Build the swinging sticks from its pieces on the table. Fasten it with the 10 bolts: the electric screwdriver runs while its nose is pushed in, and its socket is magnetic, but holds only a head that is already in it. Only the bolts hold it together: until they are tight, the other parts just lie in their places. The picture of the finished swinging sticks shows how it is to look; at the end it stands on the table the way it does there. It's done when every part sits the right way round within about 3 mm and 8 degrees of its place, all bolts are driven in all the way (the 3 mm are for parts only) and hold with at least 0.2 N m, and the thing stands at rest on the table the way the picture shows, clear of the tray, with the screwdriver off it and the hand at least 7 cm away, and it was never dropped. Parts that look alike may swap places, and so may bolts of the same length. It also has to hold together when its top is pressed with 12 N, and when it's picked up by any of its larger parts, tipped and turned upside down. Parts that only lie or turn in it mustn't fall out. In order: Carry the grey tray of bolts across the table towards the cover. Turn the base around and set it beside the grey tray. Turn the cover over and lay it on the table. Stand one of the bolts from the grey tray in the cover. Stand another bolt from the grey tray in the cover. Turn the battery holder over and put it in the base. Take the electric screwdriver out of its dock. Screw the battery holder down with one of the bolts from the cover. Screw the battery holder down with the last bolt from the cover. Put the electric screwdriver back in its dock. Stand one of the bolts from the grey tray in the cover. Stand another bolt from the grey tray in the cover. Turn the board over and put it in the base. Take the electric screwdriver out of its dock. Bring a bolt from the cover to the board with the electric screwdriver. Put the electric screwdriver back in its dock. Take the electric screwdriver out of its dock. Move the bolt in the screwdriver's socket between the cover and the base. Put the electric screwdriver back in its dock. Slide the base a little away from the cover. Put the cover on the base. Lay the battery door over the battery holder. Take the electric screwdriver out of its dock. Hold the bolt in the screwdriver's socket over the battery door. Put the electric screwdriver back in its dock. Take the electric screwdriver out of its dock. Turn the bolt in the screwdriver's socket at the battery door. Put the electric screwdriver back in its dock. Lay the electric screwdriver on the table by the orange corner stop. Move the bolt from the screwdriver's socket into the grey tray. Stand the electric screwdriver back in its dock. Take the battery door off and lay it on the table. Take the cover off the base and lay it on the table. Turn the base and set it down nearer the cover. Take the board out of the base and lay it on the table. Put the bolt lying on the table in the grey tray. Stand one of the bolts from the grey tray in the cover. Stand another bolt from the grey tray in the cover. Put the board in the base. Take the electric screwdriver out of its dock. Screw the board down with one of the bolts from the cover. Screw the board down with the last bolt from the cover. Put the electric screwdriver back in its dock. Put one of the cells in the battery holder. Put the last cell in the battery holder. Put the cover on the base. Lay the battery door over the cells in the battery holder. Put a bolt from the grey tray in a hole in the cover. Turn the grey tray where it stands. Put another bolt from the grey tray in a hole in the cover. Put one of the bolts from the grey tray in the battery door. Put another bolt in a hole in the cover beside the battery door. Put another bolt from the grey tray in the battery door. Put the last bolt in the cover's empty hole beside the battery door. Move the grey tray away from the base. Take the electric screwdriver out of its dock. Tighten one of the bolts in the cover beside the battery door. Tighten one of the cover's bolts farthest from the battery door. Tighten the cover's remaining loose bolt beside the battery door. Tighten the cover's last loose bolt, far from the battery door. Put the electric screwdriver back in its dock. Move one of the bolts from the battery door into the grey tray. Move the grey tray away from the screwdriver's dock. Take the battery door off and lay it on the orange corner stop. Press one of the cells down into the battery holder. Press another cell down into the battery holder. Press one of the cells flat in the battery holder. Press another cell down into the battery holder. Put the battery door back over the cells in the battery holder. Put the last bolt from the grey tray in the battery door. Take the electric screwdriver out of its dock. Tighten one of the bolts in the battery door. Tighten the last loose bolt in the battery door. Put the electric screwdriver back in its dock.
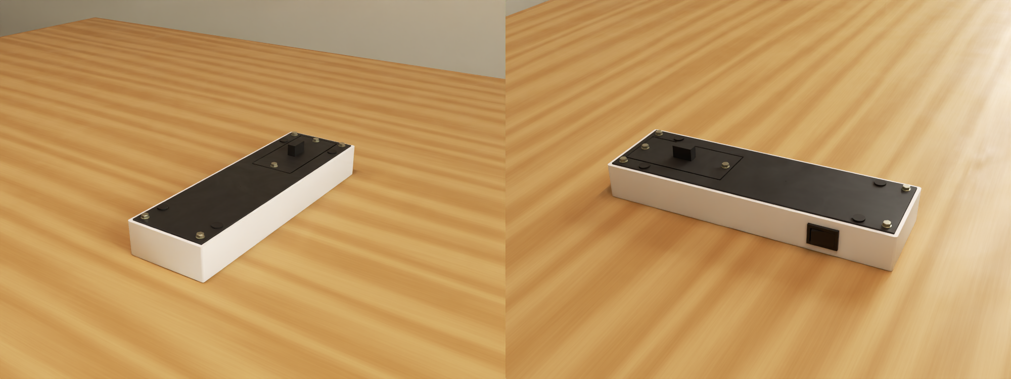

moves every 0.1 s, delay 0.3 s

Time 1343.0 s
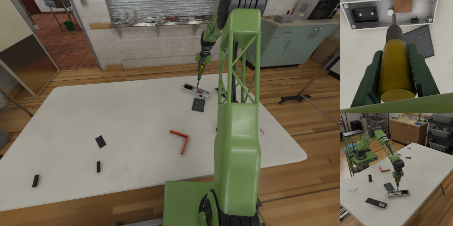C548 R559638483493599485592501460034e557519391 E502548

hold
hold
hold
hold
hold
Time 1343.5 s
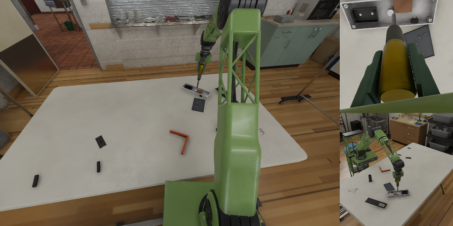C548 R559638483493599485592501460034e557519391 E502548

hold
hold
hold
hold
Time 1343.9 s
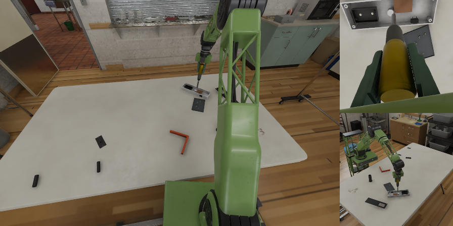C548 R559638483493599485592501460034e557519391 E502548

hold
hold
hold
hold
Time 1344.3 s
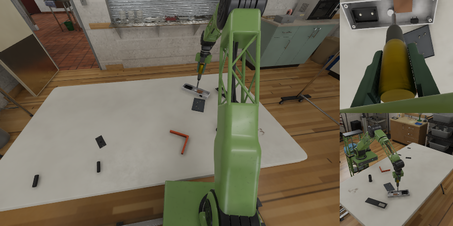C548 R559638483493599485592501460034e557519391 E502548

hold
hold
hold
hold
hold
